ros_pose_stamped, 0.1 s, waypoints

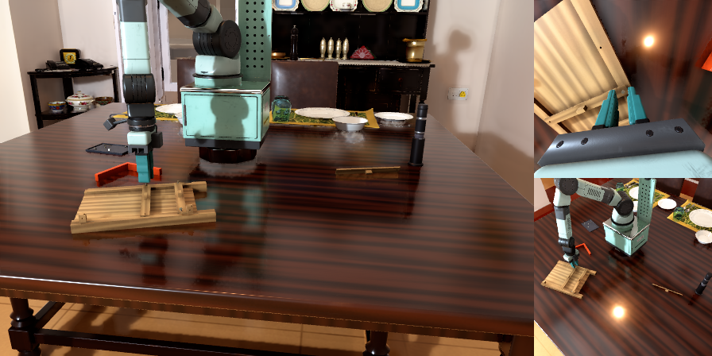R 397 -131 53, 1 0 -100, -100 -10 -1, 20. Camera 1436 313 429, -94 -12 -33, -13 99 1
pose: {position: {x: 0.3966, y: -0.1310, z: 0.0528}, orientation: {x: -0.740, y: 0.672, z: -0.002, w: 0.003}}
gripper: {position: 0.0202}

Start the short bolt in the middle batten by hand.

pose: {position: {x: 0.3963, y: -0.1316, z: 0.0522}, orientation: {x: -0.523, y: 0.852, z: -0.002, w: 0.002}}
